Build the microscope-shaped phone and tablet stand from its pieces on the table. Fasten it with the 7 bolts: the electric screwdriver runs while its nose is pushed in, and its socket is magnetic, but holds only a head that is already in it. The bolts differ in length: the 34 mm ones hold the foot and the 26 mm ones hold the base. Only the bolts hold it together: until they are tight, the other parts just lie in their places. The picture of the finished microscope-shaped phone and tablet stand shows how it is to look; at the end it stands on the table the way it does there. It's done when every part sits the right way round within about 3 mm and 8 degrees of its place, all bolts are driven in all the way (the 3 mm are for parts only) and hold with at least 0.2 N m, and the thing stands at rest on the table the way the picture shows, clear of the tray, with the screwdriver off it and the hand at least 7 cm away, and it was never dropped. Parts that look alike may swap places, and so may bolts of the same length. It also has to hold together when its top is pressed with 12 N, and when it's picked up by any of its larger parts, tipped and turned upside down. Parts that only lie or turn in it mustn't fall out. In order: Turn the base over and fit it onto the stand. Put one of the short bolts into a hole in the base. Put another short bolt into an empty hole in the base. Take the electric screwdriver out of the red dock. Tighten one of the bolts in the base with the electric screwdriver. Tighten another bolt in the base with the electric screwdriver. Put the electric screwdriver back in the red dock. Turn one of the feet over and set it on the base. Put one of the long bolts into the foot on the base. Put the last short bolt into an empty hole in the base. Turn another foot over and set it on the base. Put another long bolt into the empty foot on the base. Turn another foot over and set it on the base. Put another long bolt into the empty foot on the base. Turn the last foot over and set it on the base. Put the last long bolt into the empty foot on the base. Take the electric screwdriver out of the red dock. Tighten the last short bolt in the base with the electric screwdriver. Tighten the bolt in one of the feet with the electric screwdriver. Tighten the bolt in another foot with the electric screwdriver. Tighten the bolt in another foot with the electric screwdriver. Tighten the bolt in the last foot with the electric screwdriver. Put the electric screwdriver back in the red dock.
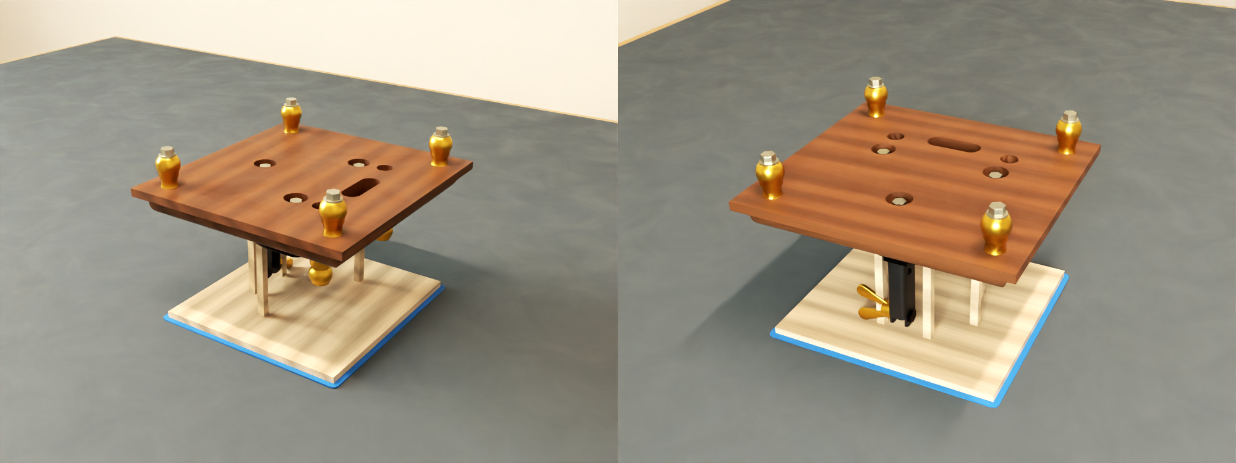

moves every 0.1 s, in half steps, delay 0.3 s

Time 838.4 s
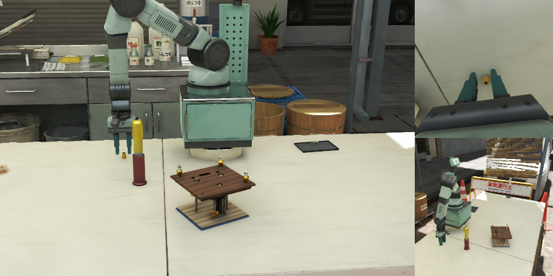C519 R428671688501600500401501489032e439534667

R499508502
hold
hold
hold
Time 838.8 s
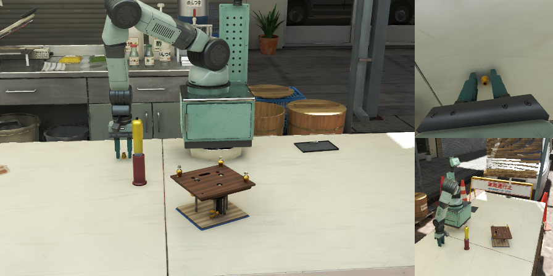C519 R428676691500600500401500489032e437541664

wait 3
R500502500
R500504500
R500506500
R500508500
R500508500
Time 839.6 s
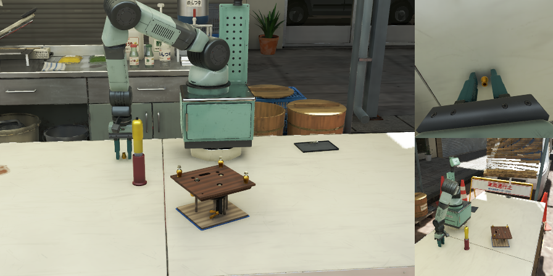C519 R427677691500600500401500489032e437542664

R500508500
R500500500
hold
hold
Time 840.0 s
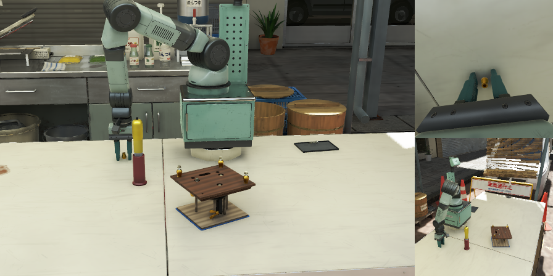C519 R427678691500600500401500489032e436543663

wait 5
R500500500500500500468
hold
hold
hold
hold
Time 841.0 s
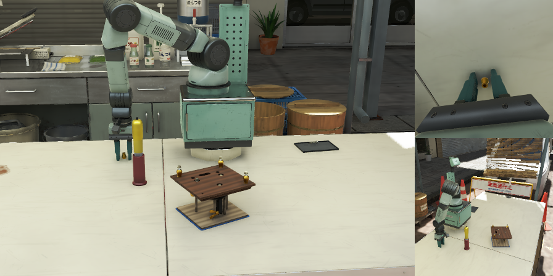C519 R427678691500600500401500489031e436543663

hold
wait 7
R500500500498500499500
R500496500489500499500
R500494500478500499500
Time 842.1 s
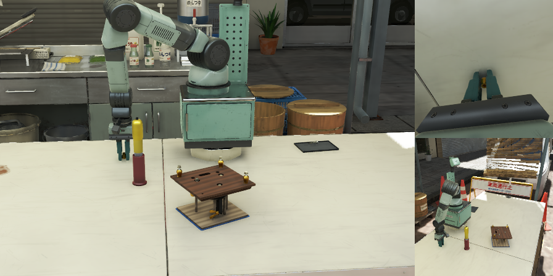C519 R427678691500600500401500489016e436543663

R500490500463500496500
R501490498453500494500
R501492498446500495500
R501494498442500493500
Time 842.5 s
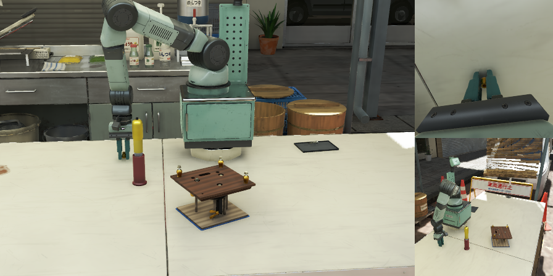C519 R427677691501599489401500489016e434543667

R500494500438500493500
R502492501437500495500
R502492501437500495500
R501494503444500494500
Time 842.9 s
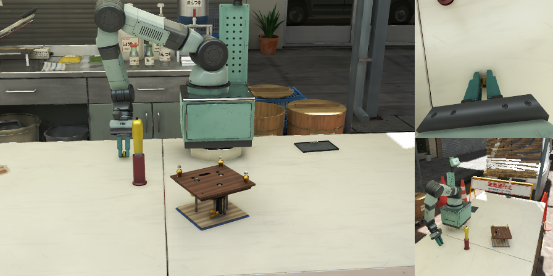C519 R428676690506587451401500489016e423547687

R501496503459500496500
R501498503476500498500
R500500500489500499500
hold
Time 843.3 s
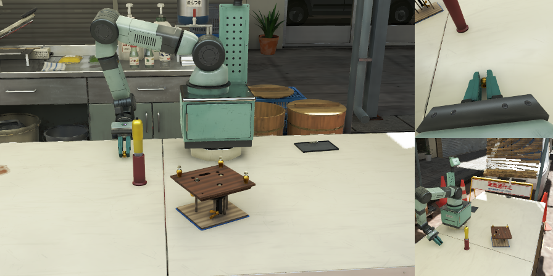C519 R428674691509559420401500489016e414561711

hold
hold
hold
hold
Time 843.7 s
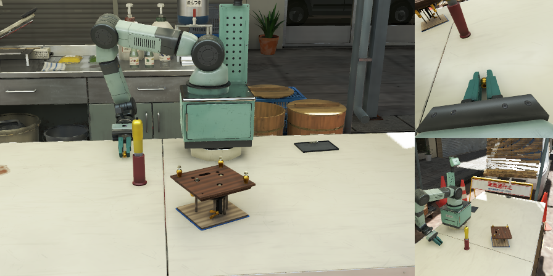C519 R428674691509553416401500489016e413566716

hold
R500502500
R500506500
R500508500
R500506500
R500500500
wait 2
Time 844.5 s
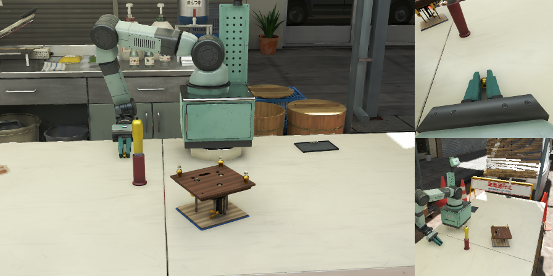C519 R428675691509553416401500489016e413566716

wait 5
R500500500500500500515
R500500500500500500505
hold
hold
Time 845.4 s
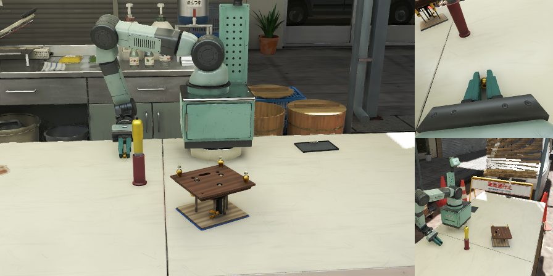C519 R428675691509553416401500489016e413566716

hold
hold
hold
hold
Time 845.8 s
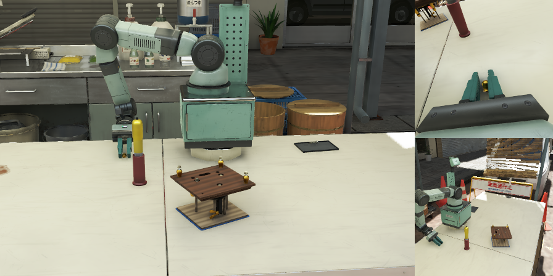C519 R428675691509553416401500489021e413566716

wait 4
R500496500
R500492500500500500523
R498486499506500501500
R498482499517500503500
R499484497533500502500
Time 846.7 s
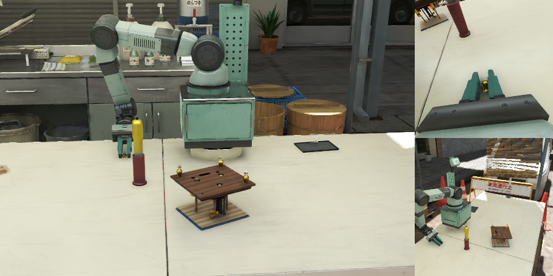C519 R428675691509553416401500489021e413566716

R499488497545500505500
R501490498554500505500
R500490500561500506500
R498494503563500505500
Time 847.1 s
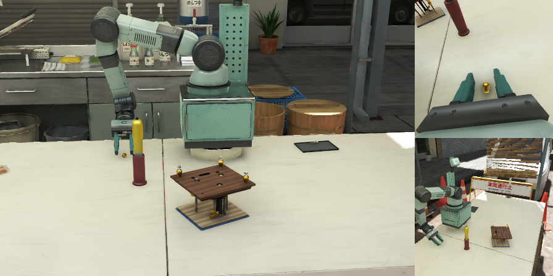C519 R428672691508563423401500489044e415557710

R499496506561500506500
R500500509559500505500
R499502511559500505500
R499504511561500506500
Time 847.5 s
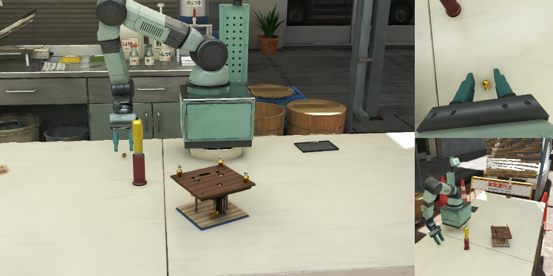C519 R427670691505590456401500489044e426541688

R499502513561500506500
R499500511548500504500e540502444
R497500505530500503500e534514448
R498502503517500503500
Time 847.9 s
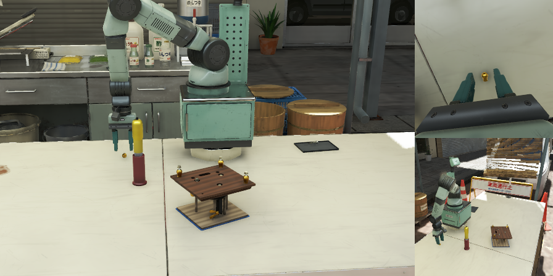C519 R427670693501600497401500489044e439535667

hold
R500500500
hold
hold
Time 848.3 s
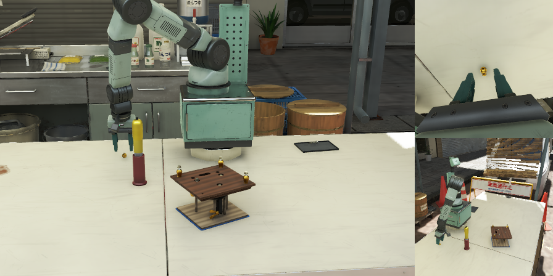C519 R427670694498598522401500489044e446537656

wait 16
R500504500500500500488
R500510500500504500500
R499518502500506500500
R500524500500508500500
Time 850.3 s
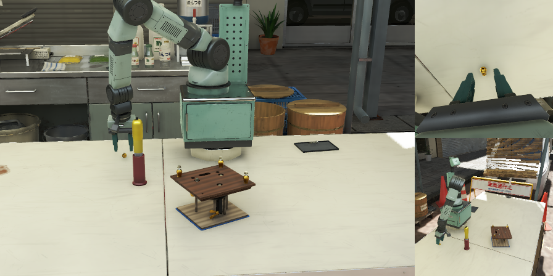C519 R427670694498597522401500489044e446537656

R501526498
R501522498500504500500
R498512499
hold
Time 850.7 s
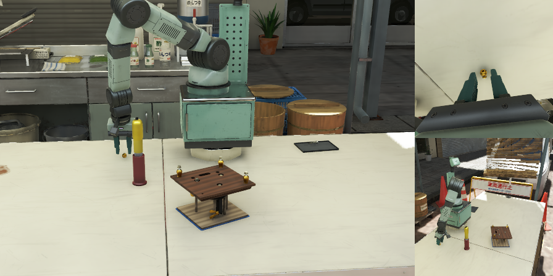C519 R427673694499597523400500493032e444540656

hold
hold
hold
hold
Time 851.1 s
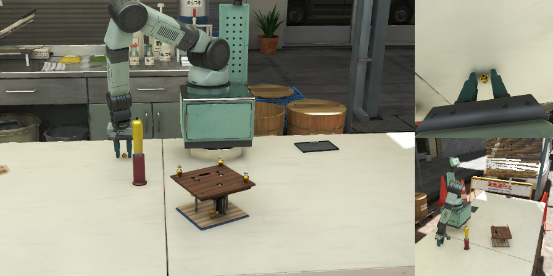C519 R427676694499597523400500495032e442543656

hold
R500502500
R500504500
R502506501
R502506501
R500506500
R500500500
hold
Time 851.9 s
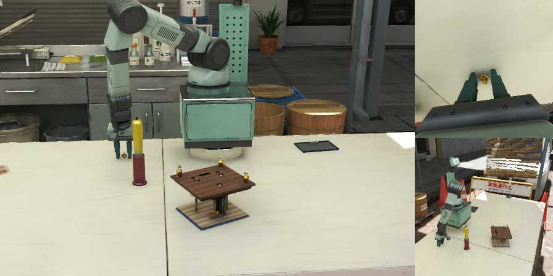C519 R427677694499597523400500495032e442544656

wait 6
R500500500500500500468
hold
hold
hold
hold
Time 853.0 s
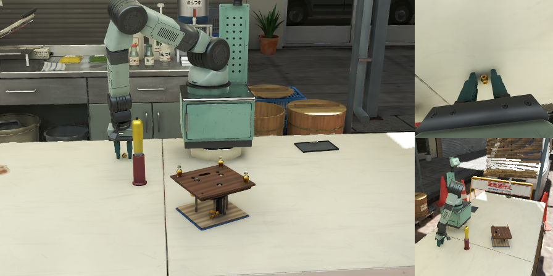C519 R427677694499597523400500495032e442544655

hold
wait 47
R498498499
R498490499e507492499
R498478499
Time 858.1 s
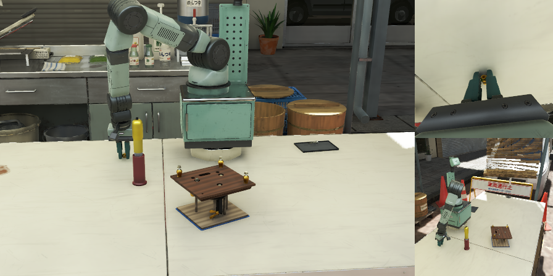C519 R427677694499597523400500495016e442544655

R503460495498498499500
R507442488496494495500
R515424474493492492500
R521416466491488488500
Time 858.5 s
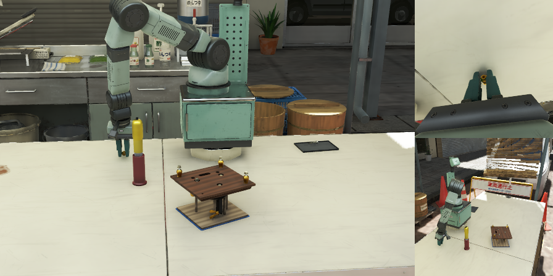C519 R427674694499597522400500495016e443542655

R525414459489486487500
R526418457487486486500
R530416450485486485500
R531414444485484485500
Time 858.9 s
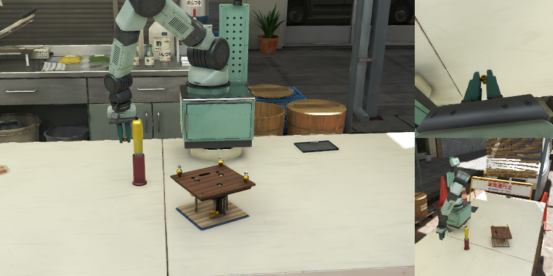C519 R430657688504599516401506487016e457530652

R533418441485484485500
R535426437485484485500
R537430434484482484500
R537430429484482484500
